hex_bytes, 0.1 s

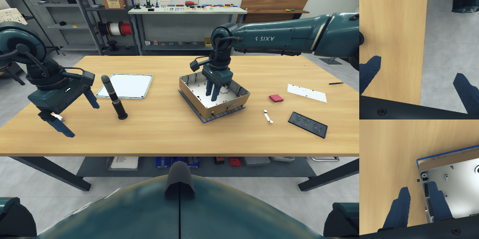R 129 327 426, 0 100 0, -42 0 91, 29. L -298 294 271, 0 100 0, -18 0 -98, 110. Base. Head 0 48. Camera 493, 0 74 67, 100 0 0

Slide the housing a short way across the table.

7D2807840800800800BD1800800800800800800000800800800800800
